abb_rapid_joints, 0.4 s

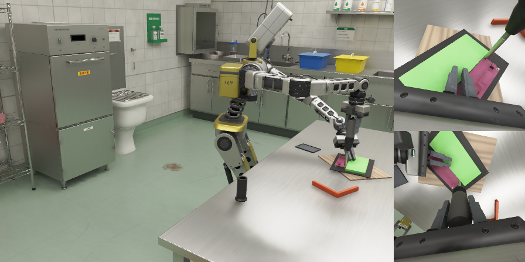R joints 91 40 -89 74 -89 92 -14, 538 -253 965, -1 0 -100, 74 -67 -1, 37. L joints 65 -11 -99 27 -45 28 -68, 574 -174 796, 27 -75 -60, -94 -34 0, 9. Torso joints 409. Base. Camera 254 -1911 1443, -25 92 -31, 96 27 2
T_ROB_R: MoveAbsJ [90.8,40.1,-89.3,74.3,-89.4,91.6,-14.0], vmax, fine, tool0;
T_ROB_R: g_MoveTo 37.4;
T_ROB_L: MoveAbsJ [65.0,-11.3,-98.8,27.3,-45.3,27.5,-67.7], vmax, fine, tool0;
T_ROB_L: g_MoveTo 9.2;
Set_torso [409.2];
Set_base [0.0,0.0,0.0];

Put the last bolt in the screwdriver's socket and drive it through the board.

T_ROB_R: MoveAbsJ [90.7,40.0,-89.3,74.1,-89.4,91.5,-14.0], vmax, fine, tool0;
T_ROB_R: g_MoveTo 27.6;
T_ROB_L: MoveAbsJ [64.5,-11.8,-98.9,26.0,-45.4,28.2,-68.1], vmax, fine, tool0;
T_ROB_L: g_MoveTo 9.6;
